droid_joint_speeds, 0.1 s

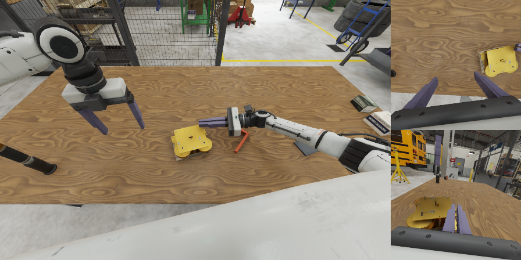R joints 37 48 -62 75 -24 49 -111, 515 -123 88, 27 94 -19, 96 -27 0, 6. L joints 91 39 -85 101 92 -95 -118, 459 166 209, 0 0 -100, 0 -100 0, 110. Torso joints 369. Base. Head -12 54. Camera 142 -15 568, 58 -12 -81, -21 -98 0

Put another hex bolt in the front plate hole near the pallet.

[-0.02, 0.01, 0.00, 0.03, 0.00, -0.02, -0.01, 1.00, 0.00, 0.00, 0.00, 0.00, 0.00, 0.00, 0.00, 0.14, 0.000, 0.000, 0.000, 0.00, 0.00, 0.00]
